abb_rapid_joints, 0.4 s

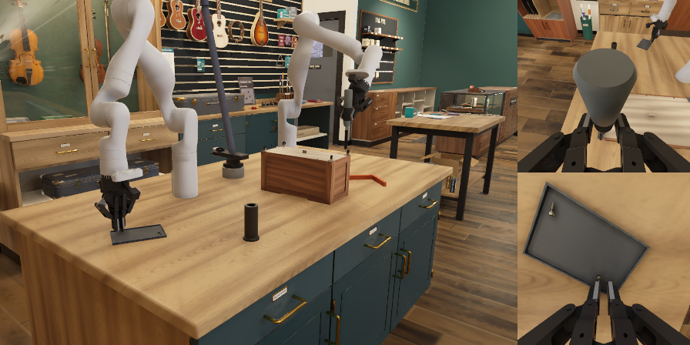R joints -70 37 -1 115 1 28 71, 204 -705 37, 0 0 -100, 5 -100 0, 10. L joints 36 26 46 99 -70 79 -64, 520 69 315, 10 -75 -65, -99 -14 0, 30. Camera 1226 -1304 464, -62 75 -24, 77 64 1
T_ROB_R: MoveAbsJ [-70.0,36.9,-0.9,114.9,1.0,28.1,71.5], vmax, fine, tool0;
T_ROB_R: g_MoveTo 9.8;
T_ROB_L: MoveAbsJ [35.6,26.3,45.9,99.4,-70.4,79.2,-64.0], vmax, fine, tool0;
T_ROB_L: g_MoveTo 30.0;

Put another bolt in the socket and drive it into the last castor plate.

T_ROB_R: MoveAbsJ [-69.5,38.1,-0.8,114.1,1.0,27.7,71.0], vmax, fine, tool0;
T_ROB_R: g_MoveTo 9.9;
T_ROB_L: MoveAbsJ [35.6,26.1,46.0,99.5,-70.4,79.2,-64.0], vmax, fine, tool0;
T_ROB_L: g_MoveTo 0.0;
